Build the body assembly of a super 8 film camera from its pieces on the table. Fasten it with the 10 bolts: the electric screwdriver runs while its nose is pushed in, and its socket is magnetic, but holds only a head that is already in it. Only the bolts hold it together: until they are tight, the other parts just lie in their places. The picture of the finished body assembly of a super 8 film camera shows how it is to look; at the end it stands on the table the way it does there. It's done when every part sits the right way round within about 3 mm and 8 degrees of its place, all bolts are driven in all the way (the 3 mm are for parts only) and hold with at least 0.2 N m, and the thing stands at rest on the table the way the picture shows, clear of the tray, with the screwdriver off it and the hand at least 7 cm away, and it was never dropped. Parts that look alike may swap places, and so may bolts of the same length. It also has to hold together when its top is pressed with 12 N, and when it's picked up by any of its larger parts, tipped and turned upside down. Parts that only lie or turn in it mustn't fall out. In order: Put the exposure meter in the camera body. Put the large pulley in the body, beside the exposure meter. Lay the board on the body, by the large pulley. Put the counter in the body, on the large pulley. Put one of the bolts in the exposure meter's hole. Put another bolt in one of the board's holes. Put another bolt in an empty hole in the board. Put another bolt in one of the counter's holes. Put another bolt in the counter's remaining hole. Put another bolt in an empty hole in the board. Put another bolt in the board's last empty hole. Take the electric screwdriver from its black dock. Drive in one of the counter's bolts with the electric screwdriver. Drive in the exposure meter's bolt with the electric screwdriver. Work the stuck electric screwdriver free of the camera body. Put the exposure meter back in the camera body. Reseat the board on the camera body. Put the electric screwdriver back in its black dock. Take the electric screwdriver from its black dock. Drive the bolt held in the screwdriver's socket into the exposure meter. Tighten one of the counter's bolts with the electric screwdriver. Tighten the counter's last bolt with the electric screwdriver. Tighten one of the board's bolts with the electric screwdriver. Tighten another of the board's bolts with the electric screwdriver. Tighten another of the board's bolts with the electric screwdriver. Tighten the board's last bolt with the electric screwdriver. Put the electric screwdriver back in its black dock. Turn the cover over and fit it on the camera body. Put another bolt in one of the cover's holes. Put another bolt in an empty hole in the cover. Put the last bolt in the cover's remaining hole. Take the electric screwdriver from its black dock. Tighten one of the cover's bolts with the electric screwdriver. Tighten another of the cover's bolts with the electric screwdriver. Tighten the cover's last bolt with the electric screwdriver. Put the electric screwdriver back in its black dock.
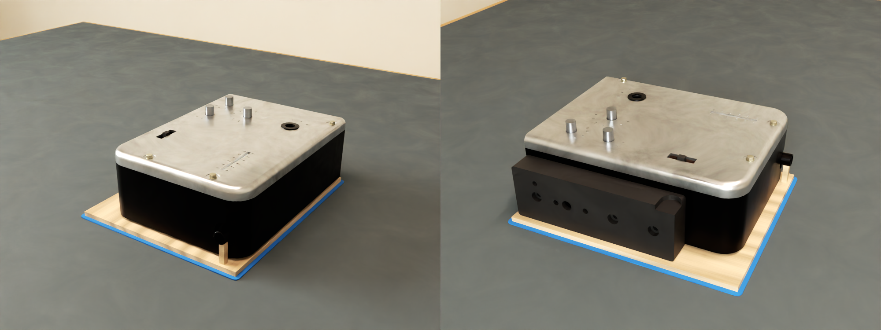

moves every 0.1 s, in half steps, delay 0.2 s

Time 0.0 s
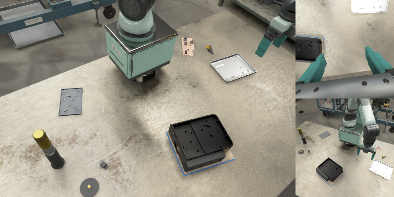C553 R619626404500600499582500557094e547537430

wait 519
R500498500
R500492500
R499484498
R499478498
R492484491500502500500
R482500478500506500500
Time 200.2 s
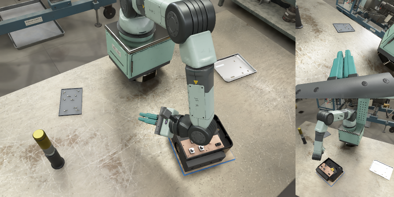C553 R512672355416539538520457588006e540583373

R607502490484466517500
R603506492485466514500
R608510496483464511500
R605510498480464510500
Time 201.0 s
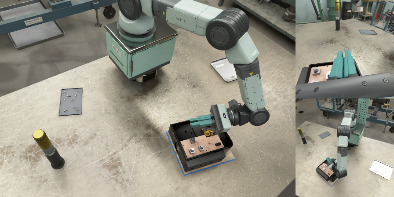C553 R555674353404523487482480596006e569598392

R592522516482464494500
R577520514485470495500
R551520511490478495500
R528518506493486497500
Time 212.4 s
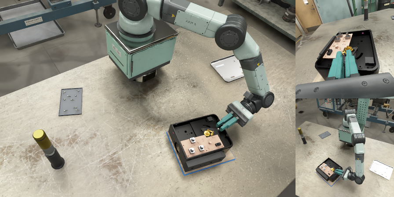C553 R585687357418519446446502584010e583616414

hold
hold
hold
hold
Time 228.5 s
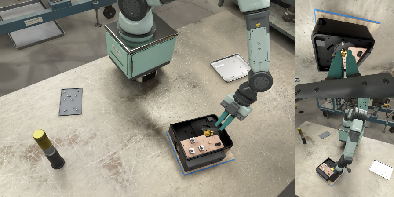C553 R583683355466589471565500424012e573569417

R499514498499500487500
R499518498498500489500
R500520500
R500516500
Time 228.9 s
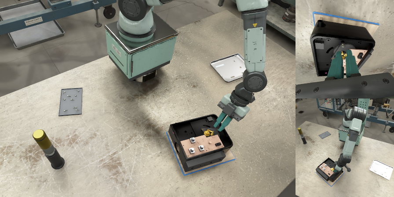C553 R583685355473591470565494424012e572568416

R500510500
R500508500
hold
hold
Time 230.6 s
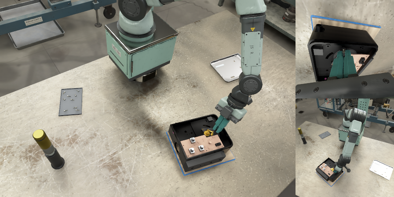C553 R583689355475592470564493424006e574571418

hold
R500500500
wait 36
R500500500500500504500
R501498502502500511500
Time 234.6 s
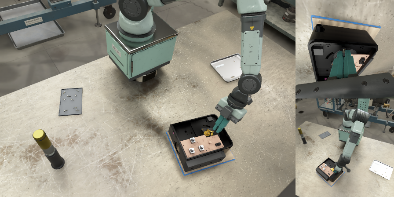C553 R583689355475592470564493424006e575572419

R501498502501500513500
R500496500502500515500
R500494500502500511500
R500494500501500506500
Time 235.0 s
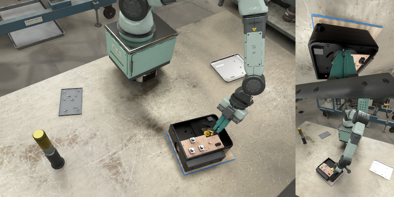C553 R583689355468590470565498424006e577574420

R502494499
R502492499
R500490500
R500488500
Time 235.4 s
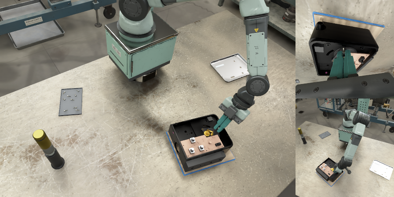C553 R583688355464589471565502424006e577576420

R500482500
R501476502500502500500
R499468510502508499500
R497464521501518497500
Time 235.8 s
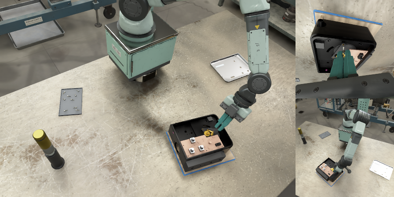C553 R583685355464589471565501424006e577574421

R492470533499530498500
R490482544500540500500
R489502547501542502500
R490522541498538501500
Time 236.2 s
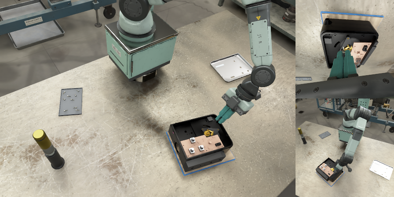C553 R582678362460589479547501412006e575568424

R493532530498528501500
R496530517500514500500
R500526507500506500500
R499526503
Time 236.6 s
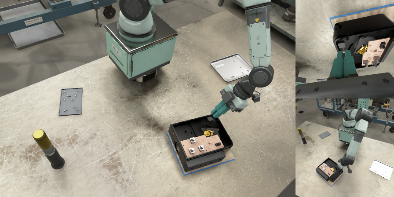C553 R580682369456589487529500404006e577571426

R500520500
R500512500
R500506500
hold
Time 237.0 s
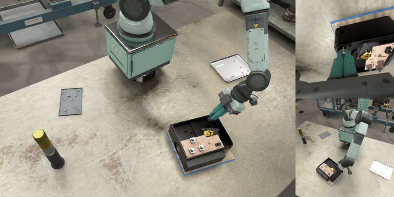C553 R580687369456589488527500404006e579575425

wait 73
R500502500
R500504500
R500504500
hold
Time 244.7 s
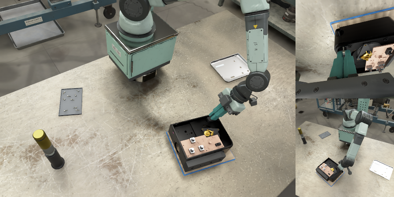C553 R580688369456589488527500404006e579576425

R502502499
hold
R500500500
hold
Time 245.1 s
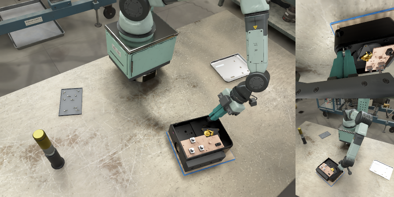C553 R580688369456589488527500404006e579576424

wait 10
R500500500498502501500
hold
R500502500
R500504500
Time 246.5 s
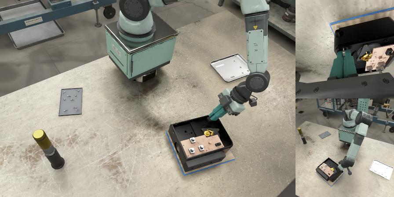C553 R580688369456589487526500404006e579576425

R500506500
hold
hold
hold
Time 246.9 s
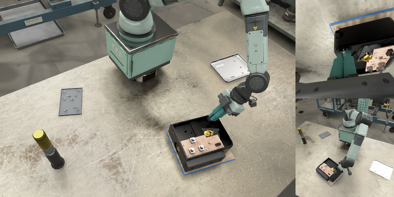C553 R580689369456589487526500404006e580577425

hold
hold
Re506506513
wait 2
R500500500
hold
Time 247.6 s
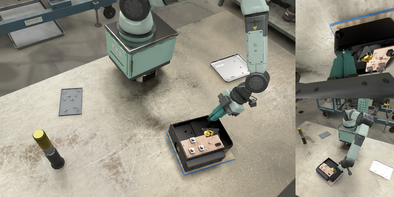C553 R580689369456589487526499404006e580578426

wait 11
R500500500500500500514
R500500500500500500504
hold
hold
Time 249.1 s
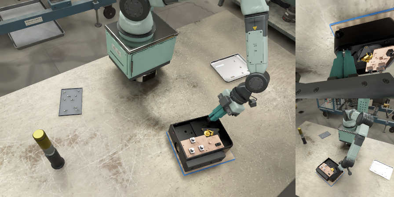C553 R580689369456589487526499404008e580578426

hold
hold
hold
hold
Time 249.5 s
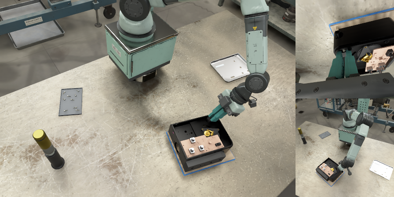C553 R580690369456589487526499404009e581578426

hold
hold
hold
hold
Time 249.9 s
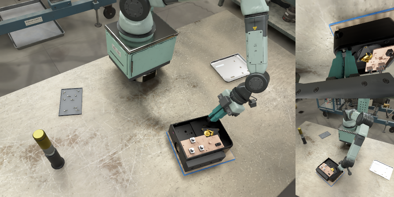C553 R580690369456589487526499404009e581578426

hold
hold
hold
hold
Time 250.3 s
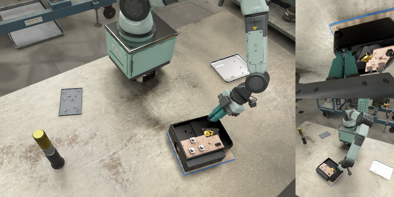C553 R580690369456589487526499404009e581578426

hold
hold
hold
hold
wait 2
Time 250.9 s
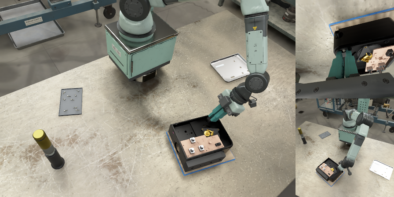C553 R580690369456589487526499404009e581578426

hold
hold
hold
hold
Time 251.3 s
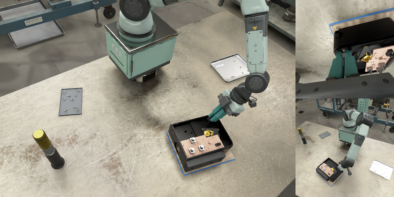C553 R580690369456589487526499404009e581578426

hold
hold
hold
hold
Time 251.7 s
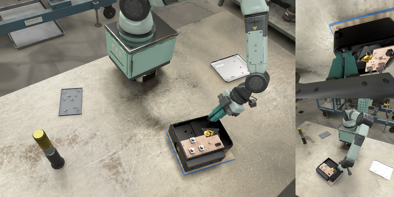C553 R580690369456589487526499404009e581578426

hold
hold
hold
hold
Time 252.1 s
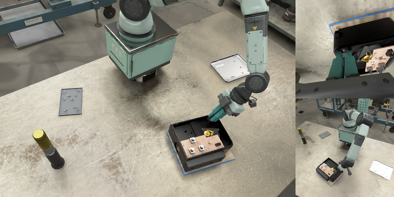C553 R580690369456589487526499404009e581578426

hold
hold
hold
hold
